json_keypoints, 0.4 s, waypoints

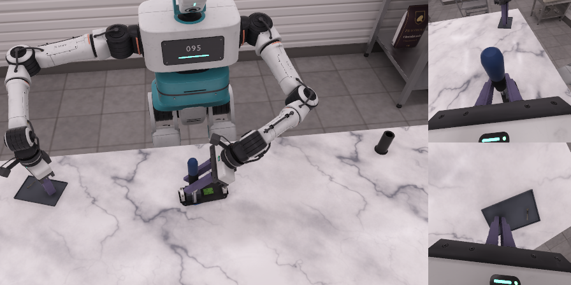R 392 -529 779, -1 0 -100, -78 -62 0, 6. L 511 -69 876, -8 -71 -70, -100 8 3, 30. Base. Camera 1164 -101 1821, -65 11 -76, 16 99 0
{"right": {"points": [392.9, -529.2, 899.4, 402.6, -520.9, 779.3, 382.1, -537.3, 779.4]}, "left": {"points": [520.8, 16.2, 960.5, 486.5, -66.7, 877.0, 536.5, -70.9, 875.7]}, "base": [0.0, 0.0, 0.000]}

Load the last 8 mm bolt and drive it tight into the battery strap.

{"right": {"points": [393.1, -530.9, 895.7, 404.8, -521.2, 775.6, 380.4, -540.7, 775.7]}, "left": {"points": [520.8, 16.3, 960.5, 501.6, -68.1, 876.8, 521.5, -69.8, 876.3]}, "base": [-0.1, 0.0, 0.000]}
